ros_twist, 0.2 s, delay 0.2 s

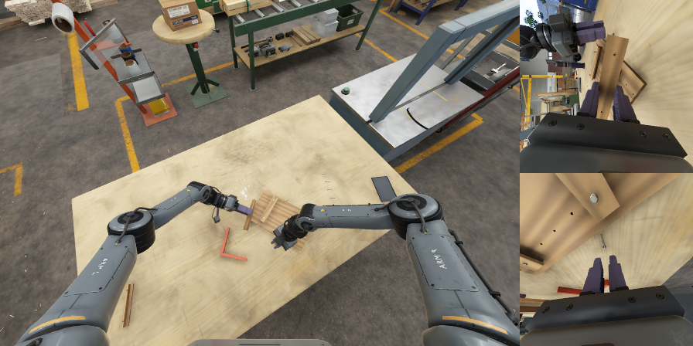R 279 -75 47, -23 35 -91, -83 -55 0, 14. L 421 58 83, -25 -88 -40, 12 39 -91, 28. Base. Head 0 64. Camera 222 0 930, 44 0 -90, 0 -100 0

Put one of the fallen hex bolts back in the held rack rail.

right_twist: {linear: {x: 0.001, y: -0.001, z: -0.060}, angular: {x: 0.00, y: 0.00, z: 0.04}}
right_gripper: {position: 0.014}
left_twist: {linear: {x: 0.000, y: 0.000, z: 0.000}, angular: {x: 0.00, y: 0.00, z: 0.00}}
left_gripper: {position: 0.018}
cmd_vel: {linear: {x: 0.000, y: 0.000}, angular: {z: 0.00}}
head: {pan: 0.00, tilt: 0.00}
